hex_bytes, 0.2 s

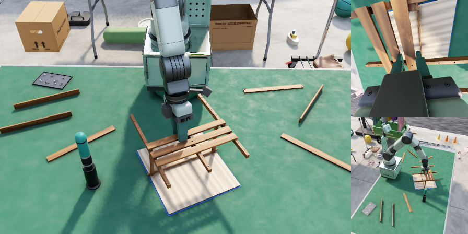R 13 732 711, 7 99 -15, -42 16 89, 30. Camera 910, 0 68 73, 100 0 0

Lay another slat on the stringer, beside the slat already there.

7FD7F37FB800800800AE1
